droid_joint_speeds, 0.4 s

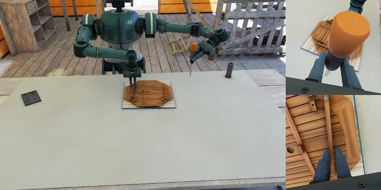R joints 83 2 -97 90 -96 82 -88, 385 76 55, 0 0 -100, -6 -100 0, 12. L joints 34 83 -21 77 -45 97 -81, 406 442 246, 13 -79 -60, -99 -17 1, 29. Torso joints 328. Base. Camera 1610 95 793, -83 3 -55, 5 100 -1

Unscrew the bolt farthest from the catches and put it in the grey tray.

[0.03, 0.05, -0.05, 0.34, -0.02, -0.02, -0.65, 0.89, 0.00, 0.00, 0.00, 0.00, 0.00, 0.00, 0.00, 1.00, 0.000, 0.000, 0.000, 0.000]
